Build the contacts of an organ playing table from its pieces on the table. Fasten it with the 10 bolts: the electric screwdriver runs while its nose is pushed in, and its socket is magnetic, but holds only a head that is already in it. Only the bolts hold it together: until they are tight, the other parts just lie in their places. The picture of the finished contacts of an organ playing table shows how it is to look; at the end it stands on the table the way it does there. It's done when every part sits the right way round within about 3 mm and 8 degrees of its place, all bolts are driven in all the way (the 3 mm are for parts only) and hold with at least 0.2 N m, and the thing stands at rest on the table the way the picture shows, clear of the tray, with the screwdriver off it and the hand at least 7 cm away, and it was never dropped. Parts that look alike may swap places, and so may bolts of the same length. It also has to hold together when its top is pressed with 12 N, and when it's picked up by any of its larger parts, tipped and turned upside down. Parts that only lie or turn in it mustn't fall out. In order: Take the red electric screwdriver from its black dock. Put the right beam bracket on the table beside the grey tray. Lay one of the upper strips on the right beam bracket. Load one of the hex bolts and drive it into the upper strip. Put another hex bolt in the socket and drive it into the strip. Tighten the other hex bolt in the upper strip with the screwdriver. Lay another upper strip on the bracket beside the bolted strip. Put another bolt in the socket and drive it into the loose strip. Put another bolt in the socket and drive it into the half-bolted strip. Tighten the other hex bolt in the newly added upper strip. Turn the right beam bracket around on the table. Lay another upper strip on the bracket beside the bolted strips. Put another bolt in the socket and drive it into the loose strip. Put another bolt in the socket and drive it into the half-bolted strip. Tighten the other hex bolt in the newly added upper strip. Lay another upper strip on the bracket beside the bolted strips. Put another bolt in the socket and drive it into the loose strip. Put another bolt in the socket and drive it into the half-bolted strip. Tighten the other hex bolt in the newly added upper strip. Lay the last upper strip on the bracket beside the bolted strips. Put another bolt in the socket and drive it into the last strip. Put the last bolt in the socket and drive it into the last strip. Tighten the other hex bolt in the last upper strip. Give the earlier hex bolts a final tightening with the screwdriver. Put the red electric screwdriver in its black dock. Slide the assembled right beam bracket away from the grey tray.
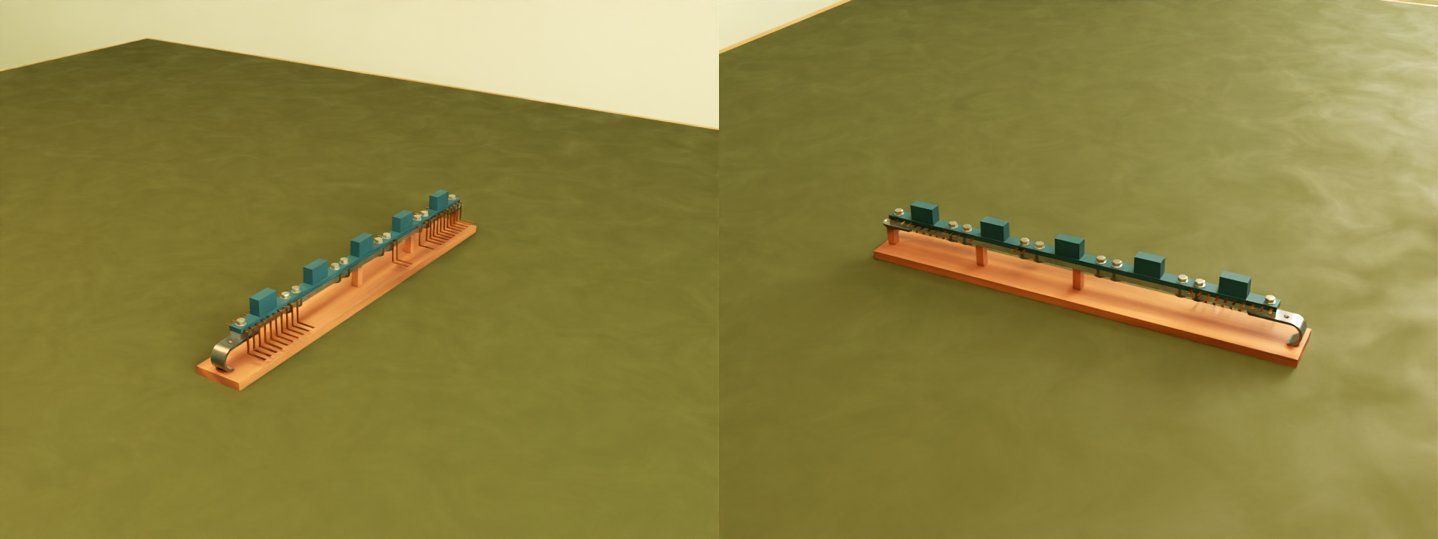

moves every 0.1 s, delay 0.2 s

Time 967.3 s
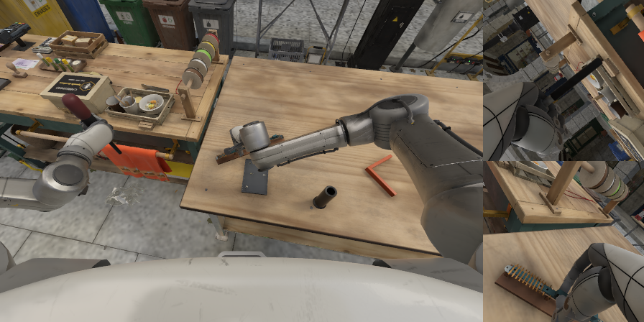C559 R497664364501600501462500592000t518541622i519560623m507548569r489546562e590584326 L388611349430507571429489431000t523431612i522455568m506457569r489459563e351539267 E500558

Rt498505499
Rt498505499
Rt498505498
Rt498505498
Rt498505498 Lm501493496
Rt498505498
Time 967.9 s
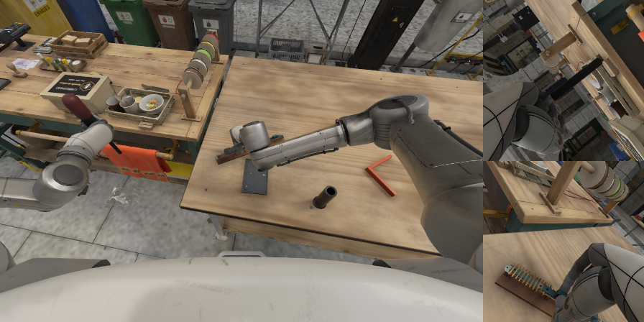C559 R497664364501600501462500592000t518541622i519561623m507548569r489546562e590584326 L388611349430507571429489431000t523431612i522455568m506457569r489459563e351539267 E500558

Rt498505498
Rt498505499
Rt498505499 Lm499493496r500499497
Rt498505499
Rt498505498
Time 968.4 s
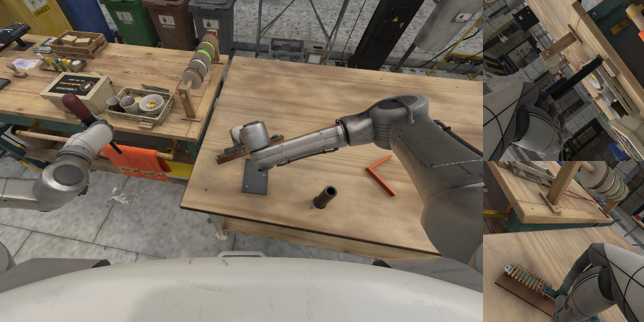C559 R497664364501600501462500592000t518541622i519560623m507548569r489546562e590584326 L388611349430507571429489431000t523431612i522455568m507457569r489459563e351539267 E500558

Rt498505498
Rt498505498
Rt498505498 Lr500499498
Rt498505498
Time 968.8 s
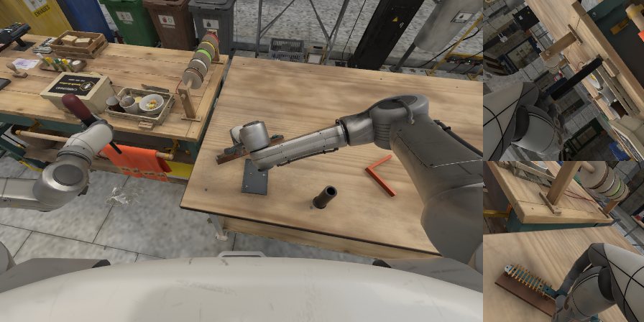C559 R497664364501600501462500592000t518541622i519561623m507548569r489546562e590584326 L388611349430507571429489431000t523431612i522455568m506457569r489459563e351539267 E500558

Rt498505498
Rt498505499
Rt498505499
Rt498505499
Rt498505498
Rt498505498
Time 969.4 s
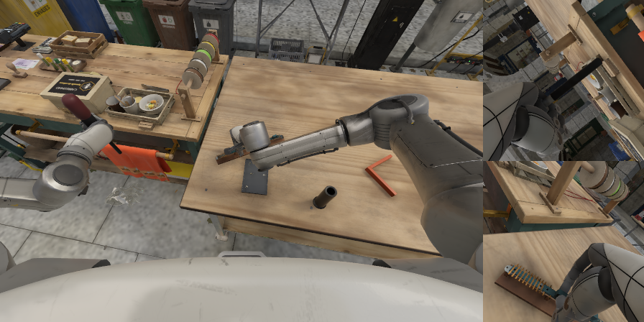C559 R497664364501600501462500592000t518541622i519560623m507548569r489546562e590584326 L388611349430507571429489431000t523431612i522455568m506457569r489459563e351539267 E500558

Rt498505498
Rt498505498
Rt498505498
Rt498505499
Rt499502499i500498499
Rt500499500i500501500
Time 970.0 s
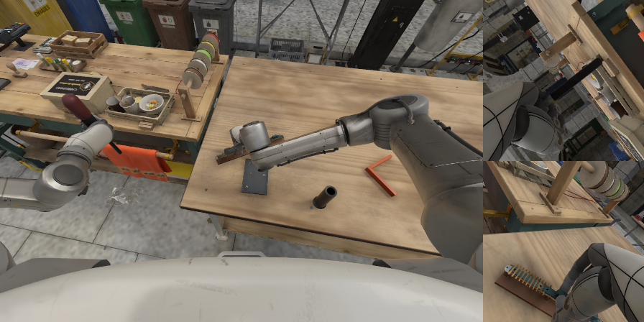C559 R497664364501600501462500592000t518541622i519561623m507548569r489546562e590584326 L388611349430507571429489431000t523431612i522455568m506457569r489459563e351539267 E500558

hold
Rt500499500i500501500
Rt500499500i500501500
Rt500498500i500502500
Rt499496500i499504500
Rm500500502r500499501
Rm500499506r500498505
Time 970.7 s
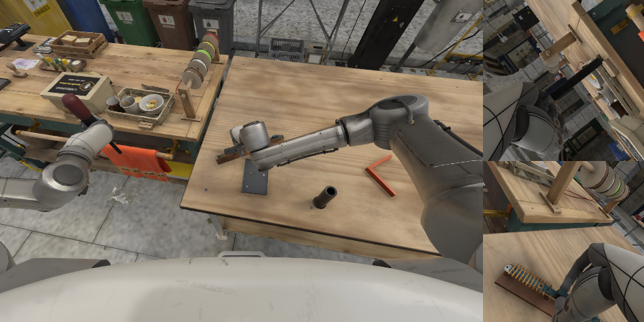C559 R497665364501600501462500592001t518538622i519563623m507548569r489546562e590584326 L388611349430507571429489431000t523431612i522455568m506457569r489459563e351539267 E500558

Ri500501500m500500507r500498507
R501497499m499500507r500499506 Lr499499499
R501495499m499500505r500500505
R501492499m500500502r500500503e500493503
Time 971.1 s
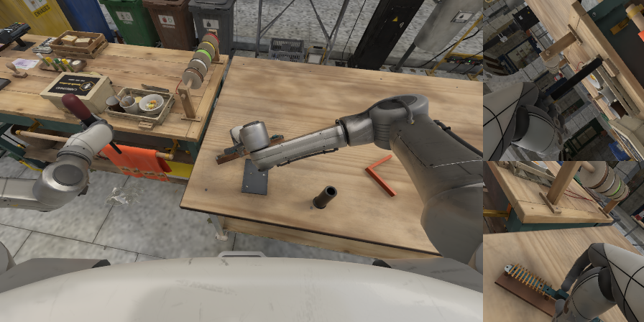C559 R497665364501600501462500592005t517535622i518566624m507547575r489544567e590584326 L388611349430507571429489431000t523431612i522455568m506457569r489459563e351539267 E500558

R501489499m500500502 Lr500499498
R501488499
R501489498
R501492499 Lm500493495
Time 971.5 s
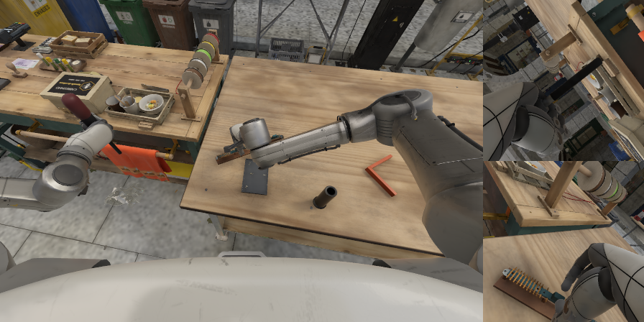C559 R497661364501600501462500592006t517535622i518567624m507547579r489544571e590582327 L388611349430507571429489431000t523431612i522455568m506457569r489459564e351539267 E500558

hold
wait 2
Lr501499497
hold
hold
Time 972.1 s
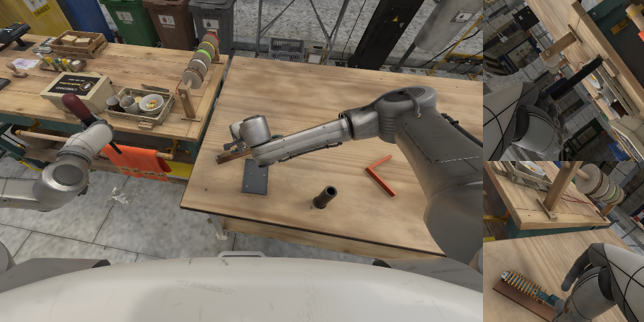C559 R497659364501600501462500592006t517535622i518567624m507547580r489544571e591580327 L388611349430507571429489431000t523431612i522455568m506457569r489459564e351539267 E500558

hold
hold
Lr499499498
Lm499493496
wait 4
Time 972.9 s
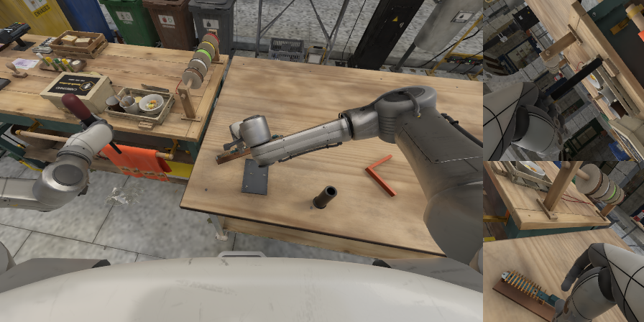C559 R497659364501600501462500592006t517535622i518567624m507547580r489544571e591580327 L388611349430507571429489431000t523431612i522455568m506457569r489459563e351539267 E500558

Lm500492496
hold
hold
hold
hold
hold
hold
hold
Lm500493496
hold
hold
hold
Lr501499498
hold
hold
hold
hold
Lr499499498
hold
hold
hold
Lm500493495
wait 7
Le498506495
Le496511490
Le496511489
Re500502502 Lm500492496e497511489
